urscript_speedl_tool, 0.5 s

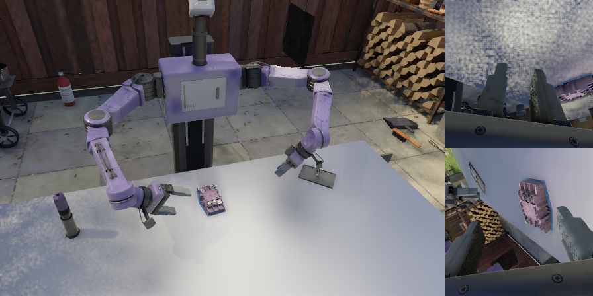R -110 818 730, 74 54 39, -54 83 -13, 86. L 273 875 962, -54 84 4, -40 -22 -89, 30. Base. Camera 958, 3 62 78, 100 -4 0

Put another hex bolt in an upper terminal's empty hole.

speedl(in_tool([0.000, 0.000, 0.000, 0.00, 0.00, 0.00]), a=5) # right
rq_move(22) # right
speedl(in_tool([0.068, -0.083, -0.041, 0.01, 0.29, -1.06]), a=5) # left
rq_move(174) # left
set_base([0.000, 0.000, 0.000])
